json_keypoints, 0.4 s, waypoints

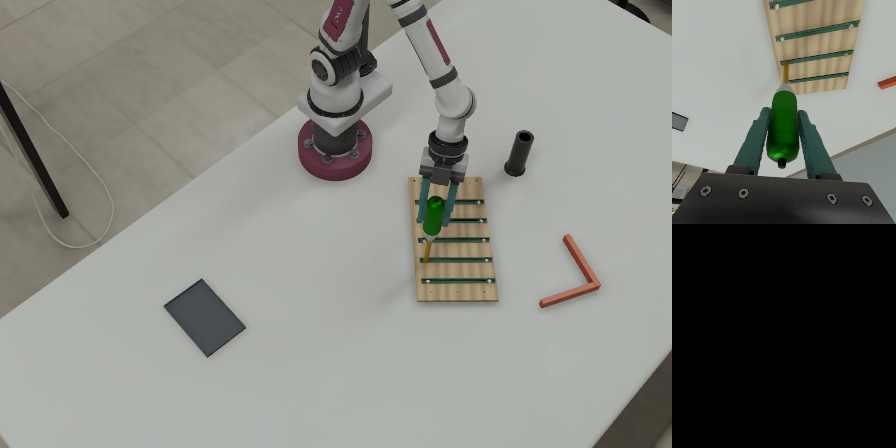R 345 -81 179, 19 -29 -94, 86 51 1, 35. Camera 769 -769 1345, -39 39 -83, 71 71 0
{"arm": {"points": [322.4, -46.0, 291.6, 321.2, -95.2, 178.6, 368.7, -66.7, 179.4]}}

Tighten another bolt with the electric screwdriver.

{"arm": {"points": [341.8, -33.8, 290.7, 348.4, -78.6, 179.1, 365.5, -68.3, 177.8]}}
